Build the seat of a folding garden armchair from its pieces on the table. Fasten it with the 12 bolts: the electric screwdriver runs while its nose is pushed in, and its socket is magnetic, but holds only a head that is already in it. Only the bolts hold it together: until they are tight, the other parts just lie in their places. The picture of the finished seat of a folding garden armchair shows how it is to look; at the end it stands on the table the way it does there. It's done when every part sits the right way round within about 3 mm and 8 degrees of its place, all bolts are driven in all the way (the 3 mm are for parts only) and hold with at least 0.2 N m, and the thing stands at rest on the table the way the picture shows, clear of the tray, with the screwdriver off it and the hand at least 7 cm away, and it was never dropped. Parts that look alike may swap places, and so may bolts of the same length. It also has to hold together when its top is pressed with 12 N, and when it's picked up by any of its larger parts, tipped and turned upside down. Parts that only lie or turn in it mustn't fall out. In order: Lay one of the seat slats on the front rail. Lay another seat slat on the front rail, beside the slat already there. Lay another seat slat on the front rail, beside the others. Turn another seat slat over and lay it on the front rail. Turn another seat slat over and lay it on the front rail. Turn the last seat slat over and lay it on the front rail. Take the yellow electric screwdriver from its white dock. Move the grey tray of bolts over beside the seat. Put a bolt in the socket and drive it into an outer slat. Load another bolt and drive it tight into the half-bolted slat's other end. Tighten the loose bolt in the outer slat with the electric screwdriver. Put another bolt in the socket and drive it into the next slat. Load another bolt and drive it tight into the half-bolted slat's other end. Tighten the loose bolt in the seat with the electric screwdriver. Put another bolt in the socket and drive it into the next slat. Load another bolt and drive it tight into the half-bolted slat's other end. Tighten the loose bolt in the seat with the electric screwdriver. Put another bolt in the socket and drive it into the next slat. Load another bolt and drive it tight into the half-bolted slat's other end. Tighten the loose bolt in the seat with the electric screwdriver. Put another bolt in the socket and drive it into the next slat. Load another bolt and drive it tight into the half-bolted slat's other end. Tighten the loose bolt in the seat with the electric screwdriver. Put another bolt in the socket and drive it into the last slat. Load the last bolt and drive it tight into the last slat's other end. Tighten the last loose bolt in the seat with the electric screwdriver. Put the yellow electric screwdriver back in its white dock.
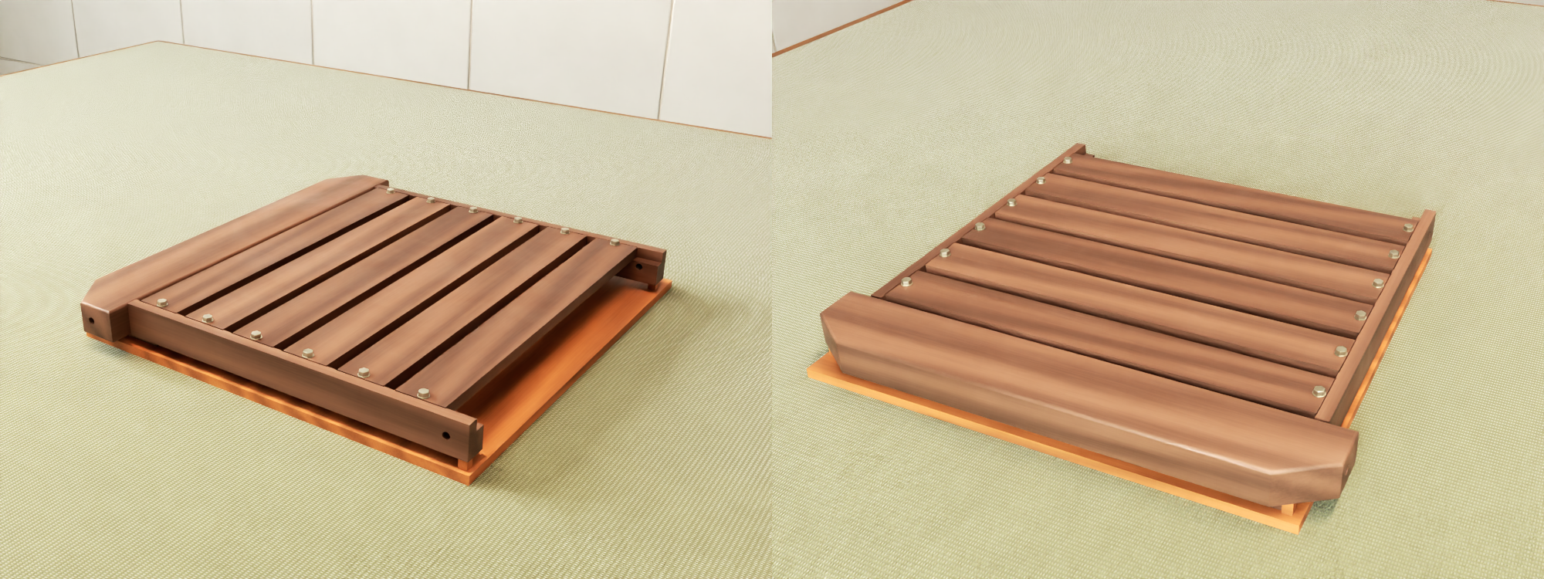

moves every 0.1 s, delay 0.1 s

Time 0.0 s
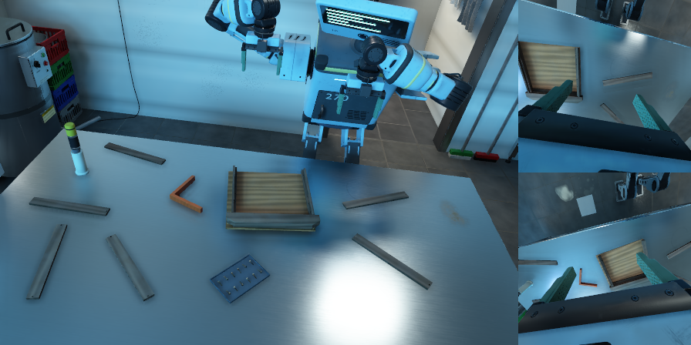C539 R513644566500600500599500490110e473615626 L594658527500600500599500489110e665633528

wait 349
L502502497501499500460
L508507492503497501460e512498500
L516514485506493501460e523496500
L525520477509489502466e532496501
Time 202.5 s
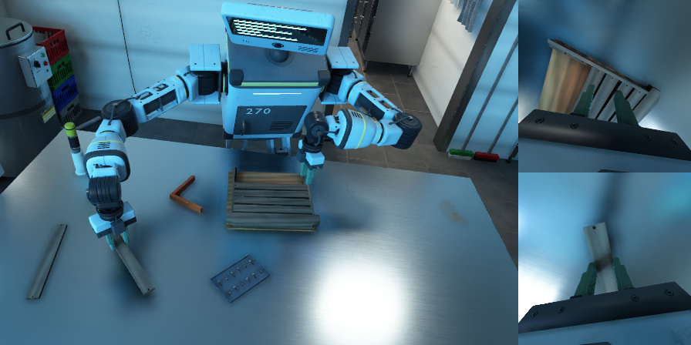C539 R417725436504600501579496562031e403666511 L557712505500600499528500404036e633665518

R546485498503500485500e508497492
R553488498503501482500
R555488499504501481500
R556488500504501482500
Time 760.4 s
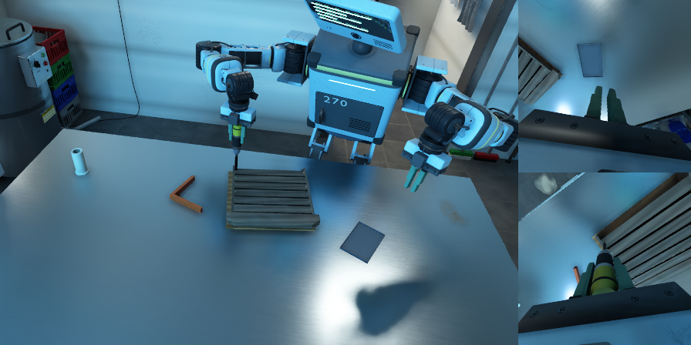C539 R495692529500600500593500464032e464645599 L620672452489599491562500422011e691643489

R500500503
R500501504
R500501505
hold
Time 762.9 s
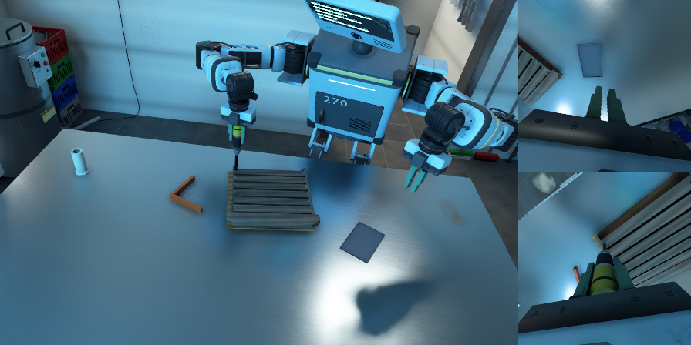C539 R496693530500600499593500464032e464646600 L620672452489599491562500422011e691643489

R500504501
hold
hold
hold
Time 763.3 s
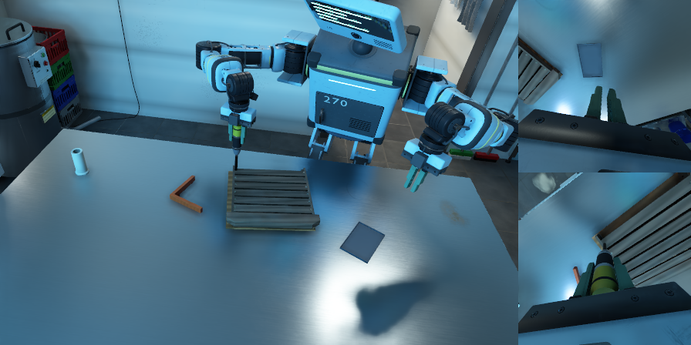C539 R496693530500600499593500464032e464646600 L620672452489599491562500422011e691643489

hold
hold
hold
hold
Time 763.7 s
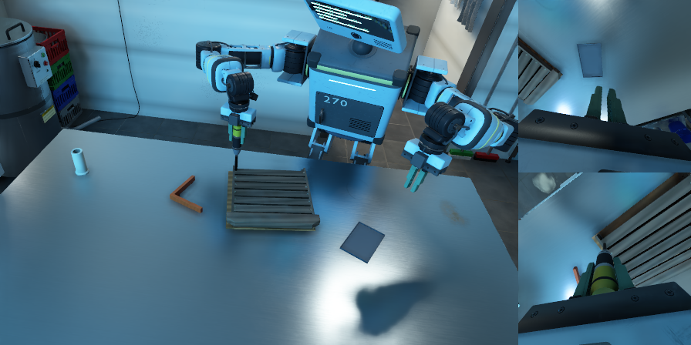C539 R496693530500600499593500464032e464646600 L620672452489599491562500422011e691643489

hold
hold
hold
R500504501
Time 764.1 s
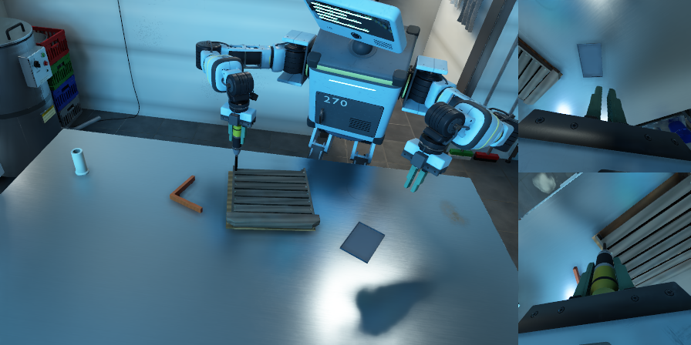C539 R496693530500600499593500464032e464646600 L620672452489599491562500422011e691643489

hold
hold
R500504501
hold
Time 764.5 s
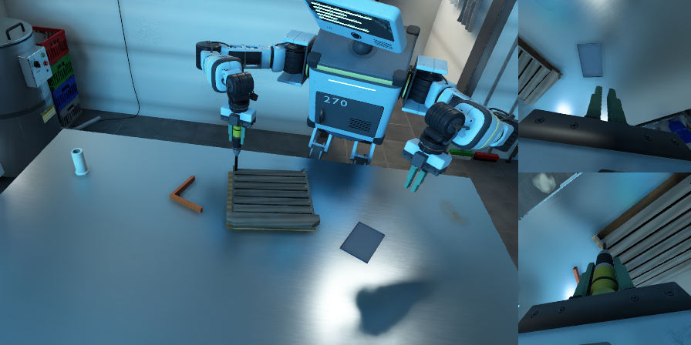C539 R496694530500600499593500464032e464646600 L620672452489599491562500422011e691643489

hold
hold
R500504501
hold
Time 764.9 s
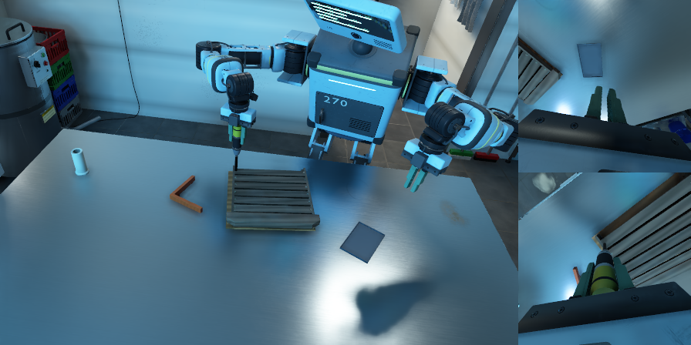C539 R496694530500600499593500464032e464646600 L620672452489599491562500422011e691643489

hold
R499504502
hold
hold
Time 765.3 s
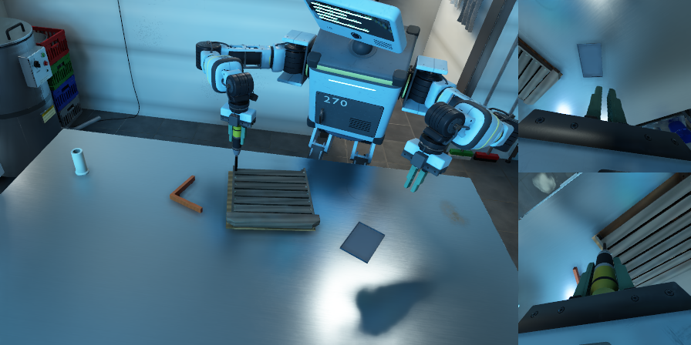C539 R495694530500600499593499464032e464646600 L620672452489599491562500422011e691643489

R500504501
hold
hold
R499504501
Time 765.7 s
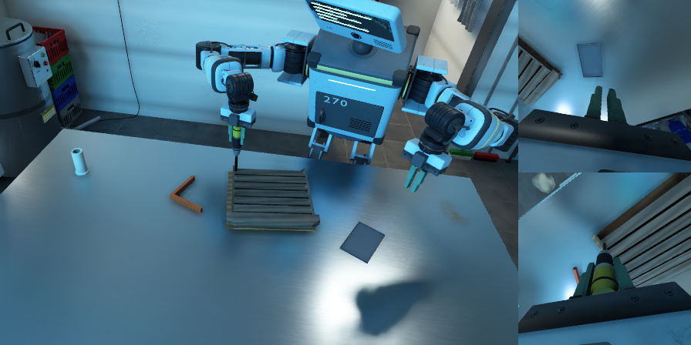C539 R495694530500600499593499464032e464646600 L620672452489599491562500422011e691643489

hold
R500504501
R500504501
hold
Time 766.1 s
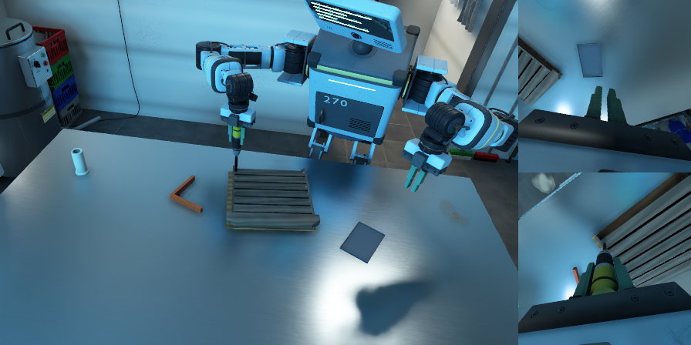C539 R495694530500600499593499464032e464646600 L620672452489599491562500422011e691643489

hold
hold
hold
hold
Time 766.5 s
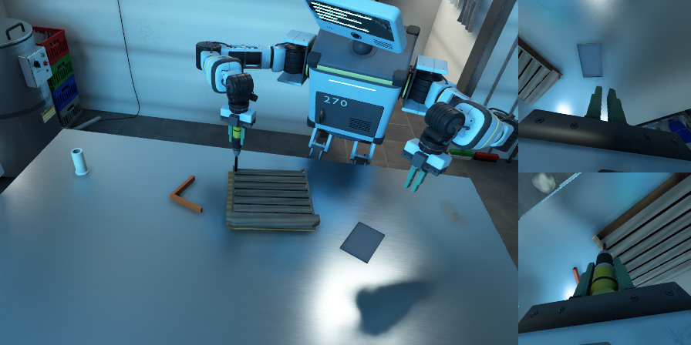C539 R495694530500600499593499464032e464646600 L620672452489599491562500422011e691643489

hold
hold
hold
hold
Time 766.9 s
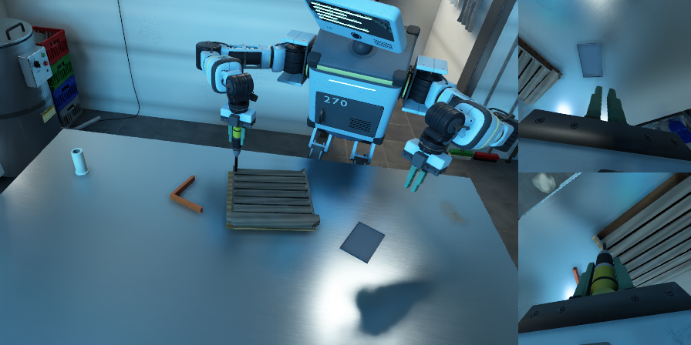C539 R495694530500600499593499464032e464646600 L620672452489599491562500422011e691643489

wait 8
R500504501501498500500
R500495501501496500500e500495499
R500474501
R504463501
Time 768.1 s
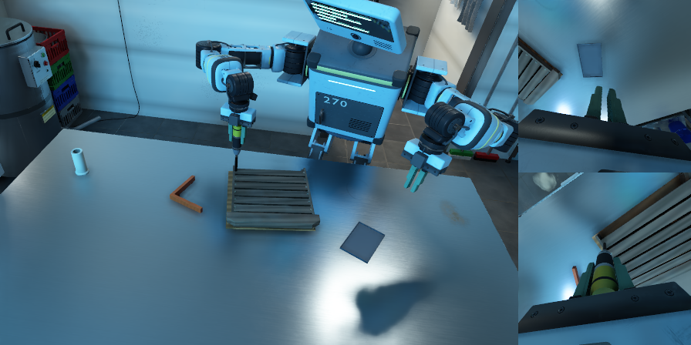C539 R495691530500600500595500467032e464644600 L620672452489599491562500422011e691644489

R514472500500500500500
R526491501
R538500501
R546501501500501500500
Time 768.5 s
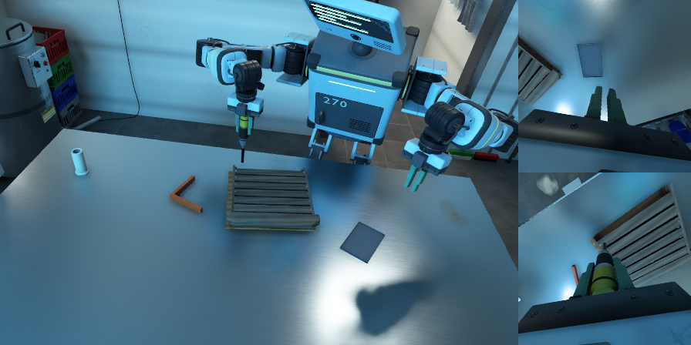C539 R506684530500600500594500467032e465642594 L620672452489599491562500422011e691643489

R550501501e509493471
R551500501
R551501501500501499500
R551502501
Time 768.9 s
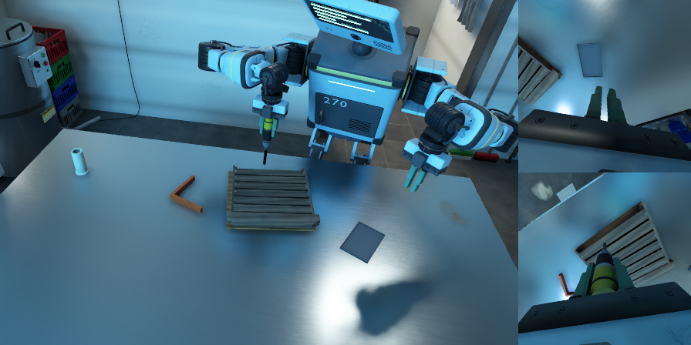C539 R527685530500600500594500466032e470639580 L620672452489599491562500422011e691643489

R551502501500501500500
R550502502500501500500
R550502502
R546504502e527494466
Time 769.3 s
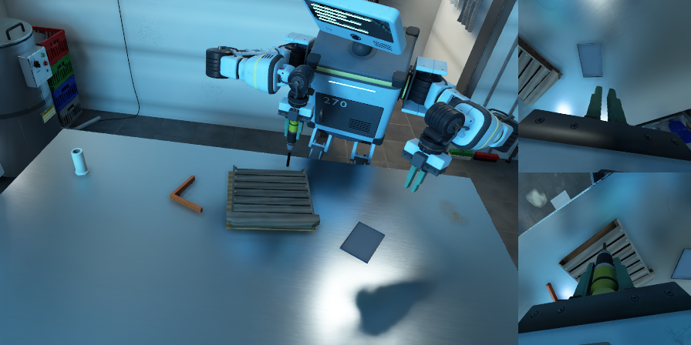C539 R551686531500600500594500465032e480638564 L620672452489599491562500422011e691643489

R536508501
R522511501500501500500
R510512500
R503510501
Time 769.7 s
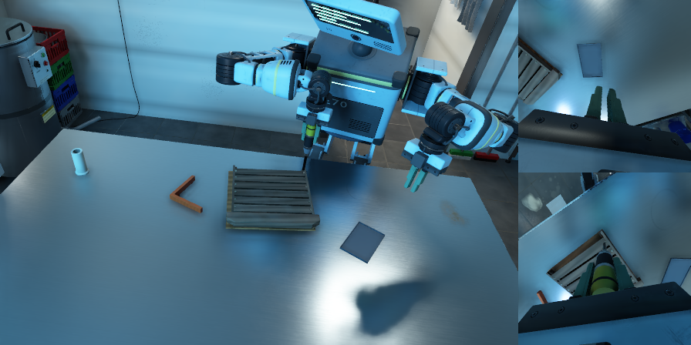C539 R560690531500600500593500464032e487638555 L620672452489599491562500422011e691643489

R500507500 L500500500
R499503500
R499501499
R500500499
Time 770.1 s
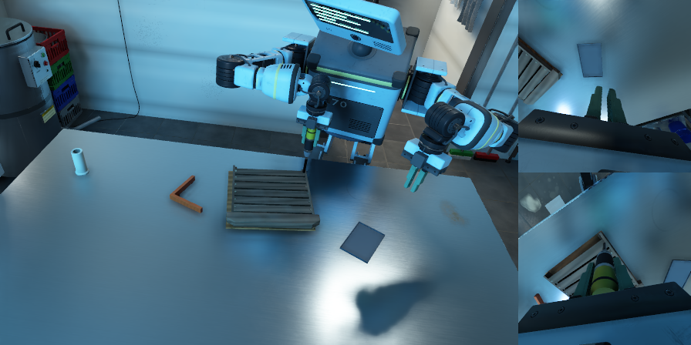C539 R560692531500600501593500464032e487640555 L620672452489599491562500422011e691643489

hold
R501500500
R501500502499500500500
R500500502
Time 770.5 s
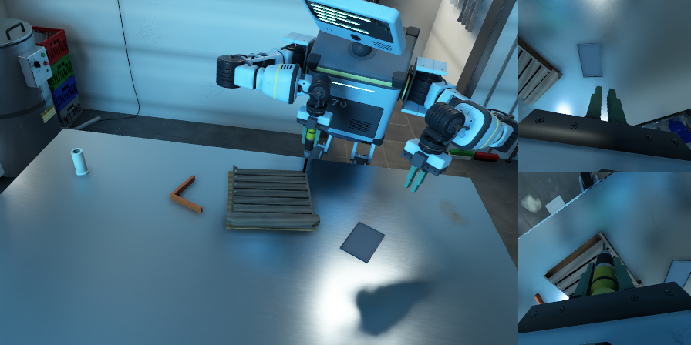C539 R560693531500600500593500464032e487640555 L620672452489599491562500422011e691643489

R498500502
R498500500
R498501499
hold
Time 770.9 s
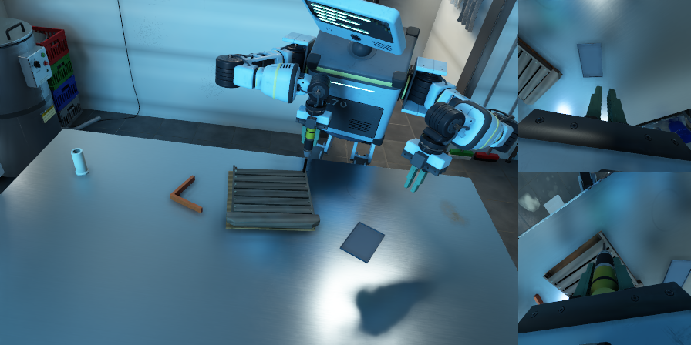C539 R560693531501600500593499464032e486640556 L620672452489599491562500422011e691643489

R500501499
R501501500
R501503500
R500504500
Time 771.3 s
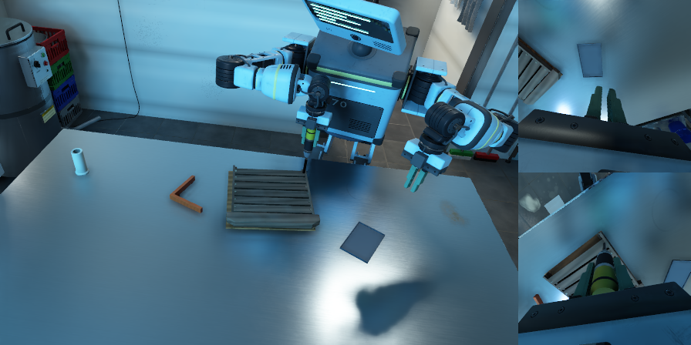C539 R560693531500600500593500464032e487640555 L620672452489599491562500422011e691643489

R500505500
hold
R500504500
hold
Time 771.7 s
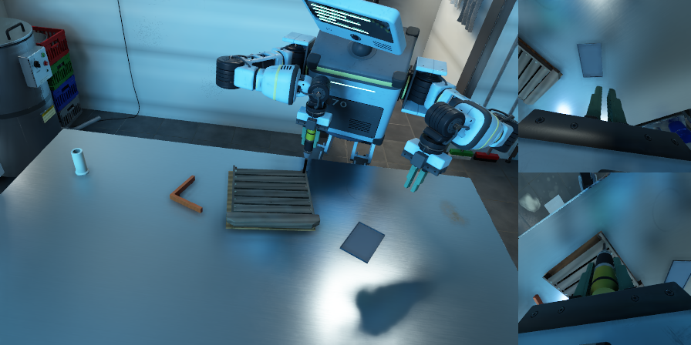C539 R560694531500600500593500464032e487641555 L620672452489599491562500422011e691643489

hold
hold
R499504500
hold
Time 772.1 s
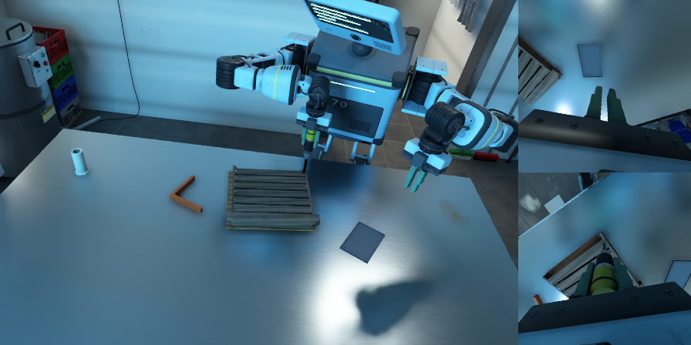C539 R560694531500600500593500464032e487641555 L620672452489599491562500422011e691643489

hold
hold
hold
hold
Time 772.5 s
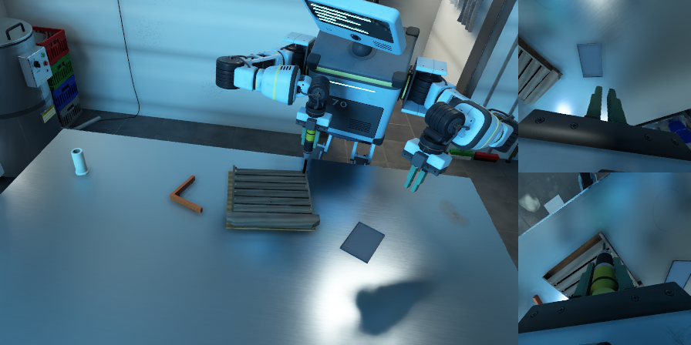C539 R560694531500600500593500464032e487641555 L620672452489599491562500422011e691643489

R500504500
hold
hold
hold
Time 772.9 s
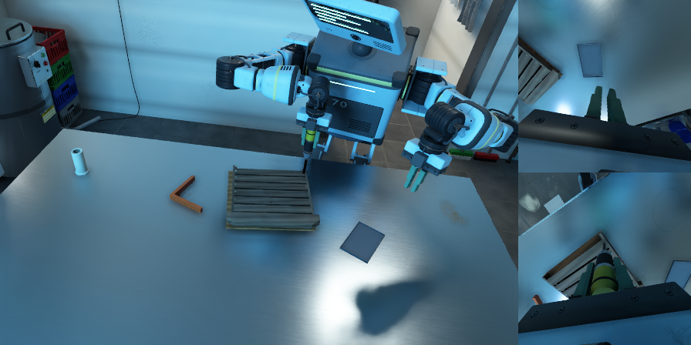C539 R560694531500600500593500464032e487641555 L620672452489599491562500422011e691643489

hold
hold
hold
hold
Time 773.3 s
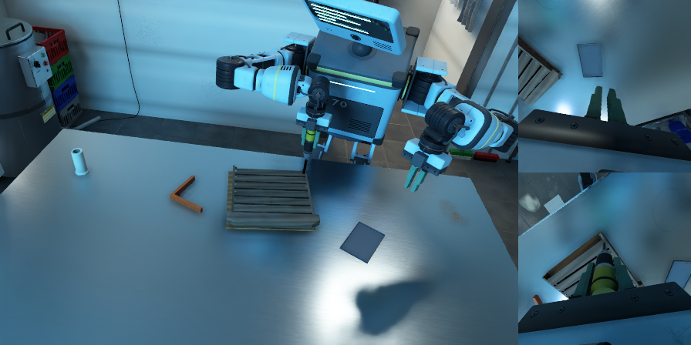C539 R560694531500600500593500464032e487641555 L620672452489599491562500422011e691643489

hold
hold
hold
hold
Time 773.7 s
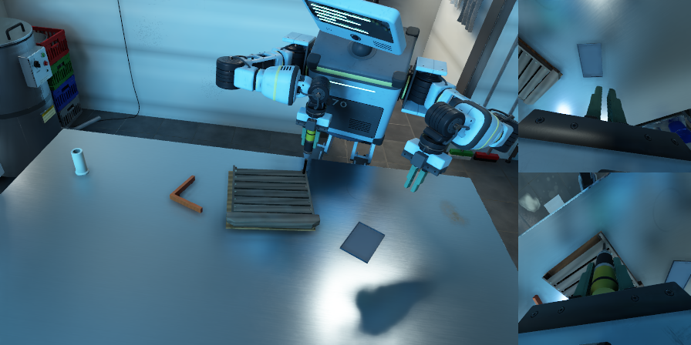C539 R560694531500600500593500464032e487641555 L620672452489599491562500422011e691643489

R499503500
hold
hold
hold
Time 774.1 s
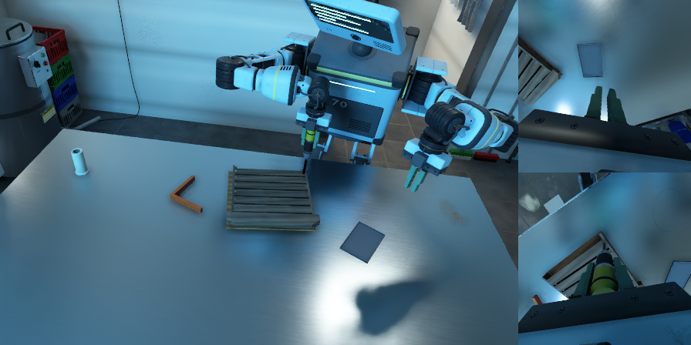C539 R560694531500600500593500464032e487641555 L620672452489599491562500422011e691643489

hold
hold
hold
hold
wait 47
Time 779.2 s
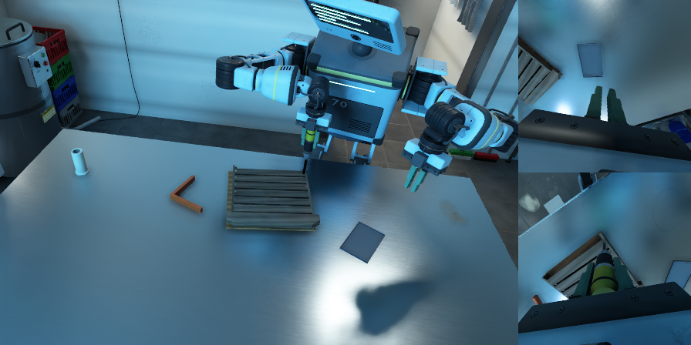C539 R560694531500600500593500464032e486641555 L620672452489599491562500422011e691643489

hold
hold
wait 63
R500503500500499500500
R500503500500497500500
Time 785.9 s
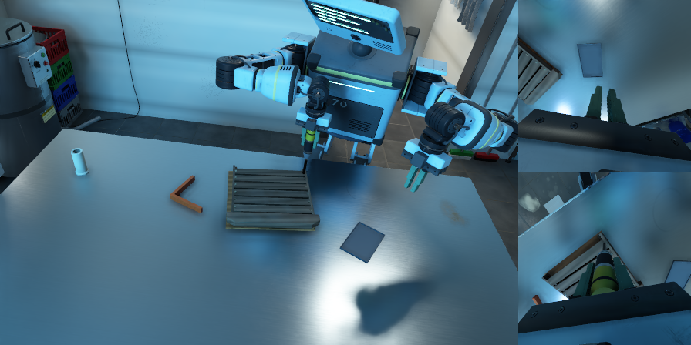C539 R560694531500600500593500464032e486641555 L620672452489599491562500422011e691643489

R500493500500496500500
R500471500
R501459500
R501465501
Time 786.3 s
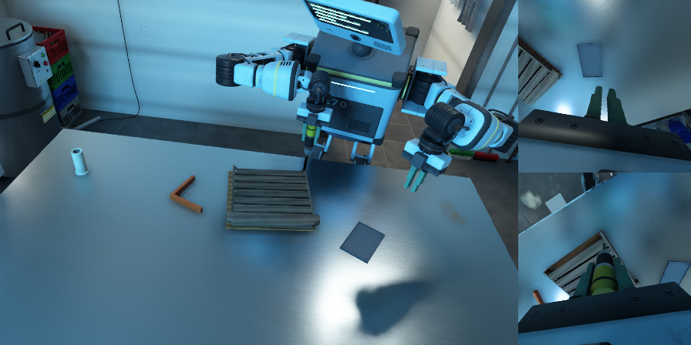C539 R560685531500600500595500468032e487636556 L620672452489599491562500422011e691643489

R500474500500501501500
R500473500500502500500
R500466499500502500500
R500463500500502500500e504478504
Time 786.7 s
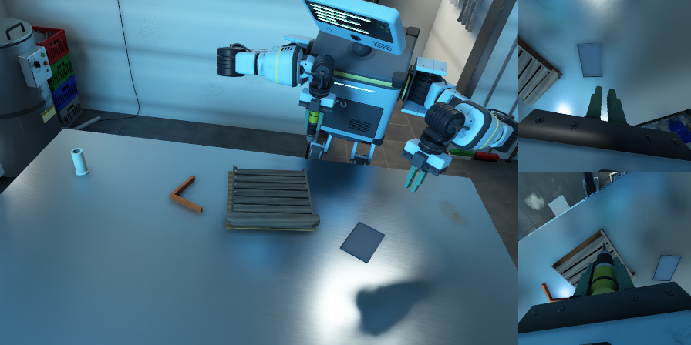C539 R560672531500600500594500466032e488629556 L620672452489599491562500422011e691643489

R500467500
R500475500500501500500
R500484500
hold
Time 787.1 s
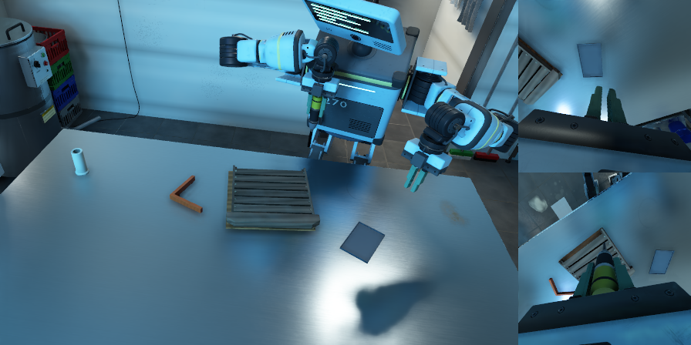C539 R560661531500600500593500464032e490623557 L620672452489599491562500422011e691643489

R500498500
R500499500
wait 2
B500499500
B502496500
B506492500
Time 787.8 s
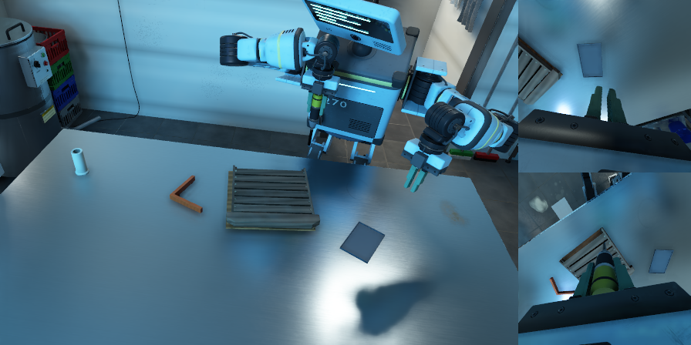C539 R559661531500600500593500464032e489623557 L620672452489599491562500422011e690643489

B509487500
B512481500
B514476500
B517473500
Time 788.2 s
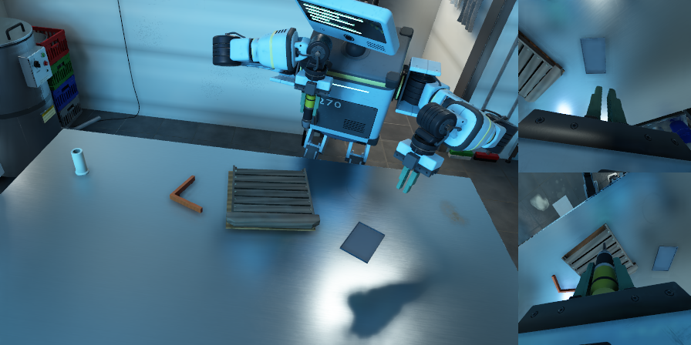C539 R551661529500600500593500464032e480623556 L611672450489599491562500422011e682643487

B519470500
B521467500
B522465500
B523463500
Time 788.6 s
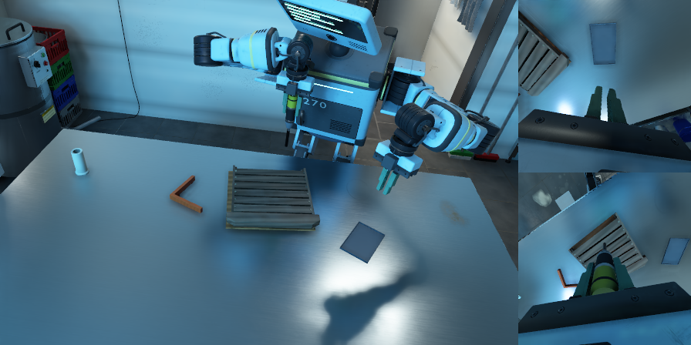C539 R534661526500600500593500464032e464623553 L595672447489599491562500422011e666643484

B523463500
B523463500
B523463499
B523464499
